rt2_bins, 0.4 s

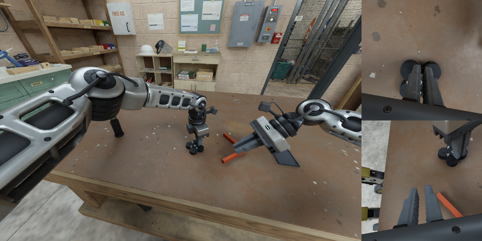R 424 -168 124, 0 71 -71, 100 0 0, 12. L 533 -48 37, 6 -14 -99, -93 -36 0, 6. Base. Camera 128 7 435, 82 6 -57, 8 -100 0

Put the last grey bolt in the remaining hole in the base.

0 128 128 128 128 128 128 228 128 128 127 128 128 128 206 128 128 128
